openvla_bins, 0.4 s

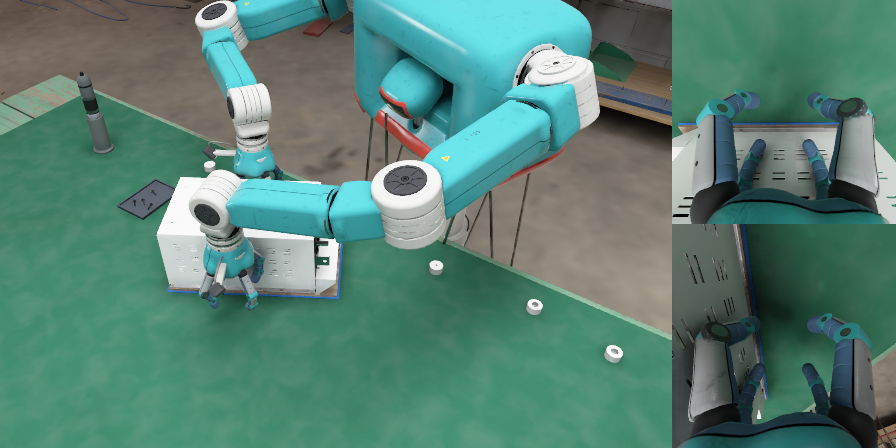R -162 -53 1262, -1 78 62, 75 -40 52, 70, tips 0 -42 123, 41 0 123, 0 41 123, -42 0 123. L -176 115 1070, 0 71 71, -75 47 -47, 70, tips 0 42 123, 41 0 123, 0 -41 123, -42 0 123. Base. Camera 848, 0 -75 -66

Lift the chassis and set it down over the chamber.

130 129 129 128 128 128 149 128 128 129 128 128 128 128 128 128 128 128 128 129 130 129 128 128 128 154 128 128 128 128 128 128 128 128 128 128 128 128 128 128 128
